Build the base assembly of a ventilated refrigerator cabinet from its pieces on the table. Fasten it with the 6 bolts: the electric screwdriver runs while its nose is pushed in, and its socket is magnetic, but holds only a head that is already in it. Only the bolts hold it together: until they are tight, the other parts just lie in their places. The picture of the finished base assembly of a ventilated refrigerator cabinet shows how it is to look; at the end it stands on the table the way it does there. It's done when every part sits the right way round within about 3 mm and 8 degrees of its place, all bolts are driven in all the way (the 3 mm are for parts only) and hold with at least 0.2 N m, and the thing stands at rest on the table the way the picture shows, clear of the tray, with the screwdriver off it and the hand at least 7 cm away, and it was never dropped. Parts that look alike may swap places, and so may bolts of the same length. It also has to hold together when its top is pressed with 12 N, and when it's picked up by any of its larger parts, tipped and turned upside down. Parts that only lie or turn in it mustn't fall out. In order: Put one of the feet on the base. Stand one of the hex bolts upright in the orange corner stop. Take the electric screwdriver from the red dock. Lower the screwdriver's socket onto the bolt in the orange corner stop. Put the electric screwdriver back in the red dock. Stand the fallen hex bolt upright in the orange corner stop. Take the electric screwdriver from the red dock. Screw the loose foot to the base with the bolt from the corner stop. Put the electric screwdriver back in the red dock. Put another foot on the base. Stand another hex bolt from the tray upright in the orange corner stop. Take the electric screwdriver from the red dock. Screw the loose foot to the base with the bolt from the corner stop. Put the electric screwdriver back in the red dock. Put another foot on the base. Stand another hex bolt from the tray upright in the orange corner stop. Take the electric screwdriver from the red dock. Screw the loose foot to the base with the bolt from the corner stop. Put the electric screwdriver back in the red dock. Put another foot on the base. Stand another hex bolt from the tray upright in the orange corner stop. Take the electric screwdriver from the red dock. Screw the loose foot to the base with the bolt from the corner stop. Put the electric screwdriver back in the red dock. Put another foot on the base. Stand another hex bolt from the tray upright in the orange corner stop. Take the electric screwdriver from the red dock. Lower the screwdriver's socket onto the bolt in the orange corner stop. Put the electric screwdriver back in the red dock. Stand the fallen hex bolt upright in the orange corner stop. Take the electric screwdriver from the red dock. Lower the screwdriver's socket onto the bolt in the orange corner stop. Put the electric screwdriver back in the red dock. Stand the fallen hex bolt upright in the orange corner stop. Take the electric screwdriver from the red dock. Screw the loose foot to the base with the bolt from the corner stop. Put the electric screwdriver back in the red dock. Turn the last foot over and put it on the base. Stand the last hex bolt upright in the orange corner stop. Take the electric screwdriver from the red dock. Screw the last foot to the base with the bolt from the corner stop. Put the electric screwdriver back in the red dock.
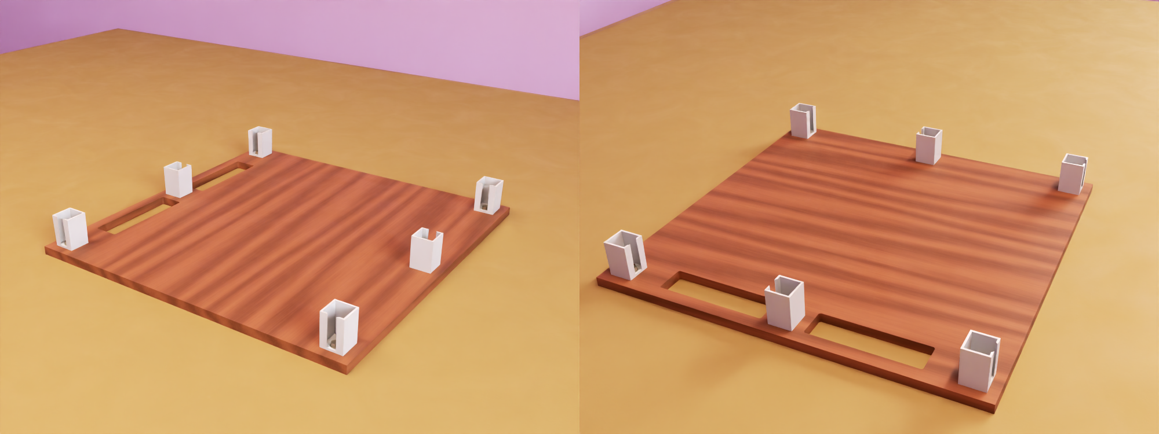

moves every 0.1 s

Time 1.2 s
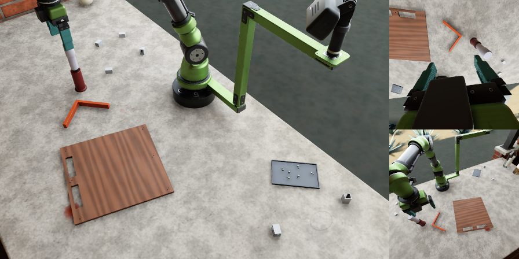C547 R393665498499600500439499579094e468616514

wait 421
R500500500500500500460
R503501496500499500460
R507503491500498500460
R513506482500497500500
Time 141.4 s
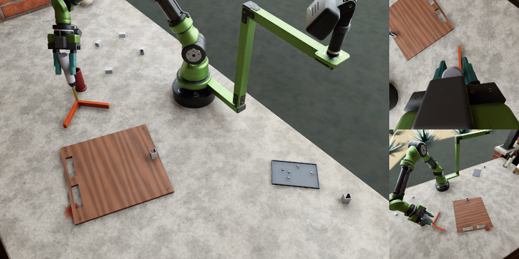C547 R387697497496582443400498504039e460619523

R501504500
R501506500
R501507500
R500507500
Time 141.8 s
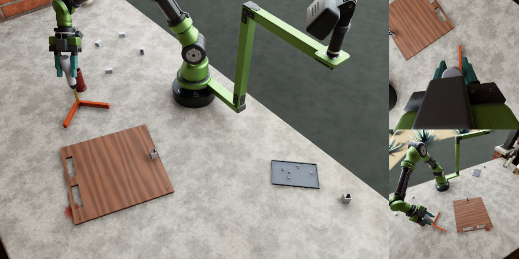C547 R388700497497582443400499504039e459620523

R500506500
R500505501
R500504502
R499503502
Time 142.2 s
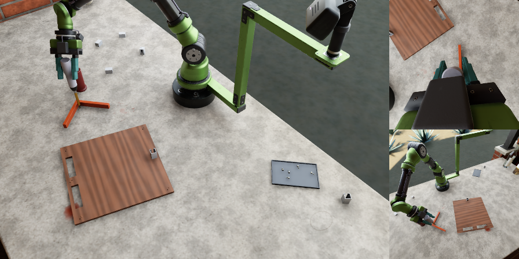C547 R387703497497582443400499504039e458620523

R499502501
R499502501
R500502501
R501502500
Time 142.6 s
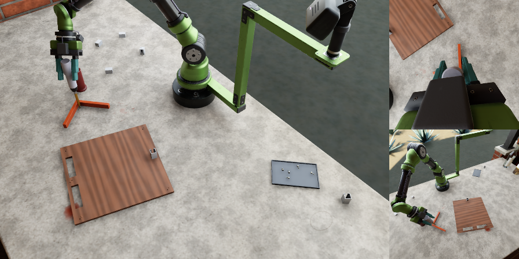C547 R387704497497582443400499504039e458621523

R501501499
R500500498
R500500497
R501500497
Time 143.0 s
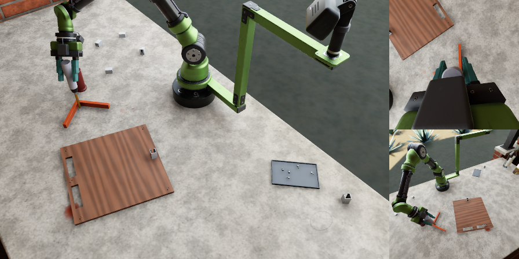C547 R387705497497582443400499504039e457621523

R501499497
R501499496
R501499495
R501500496
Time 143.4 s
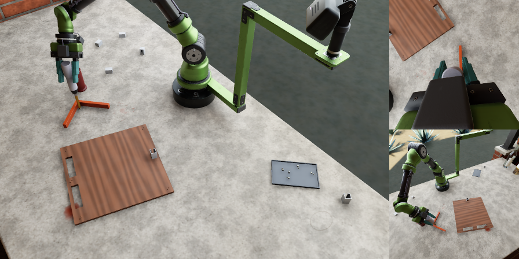C547 R388705495497582443400499504039e458620522

R501500496
R502500495
R502500494499500500500
R503499494
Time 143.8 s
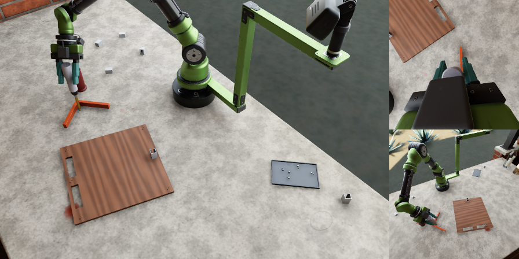C547 R388705493496582443400498504039e459620522

R503499493
R502500494
R502500495
R502500494
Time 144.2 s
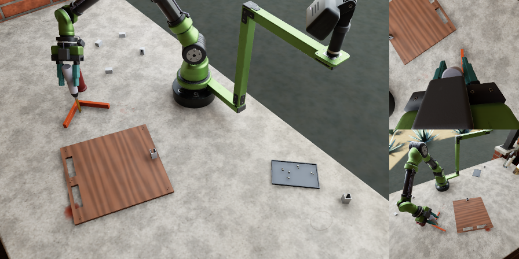C547 R389705490496582443400498504039e459620521

R502499493
R503499494
R503499495
R502499495
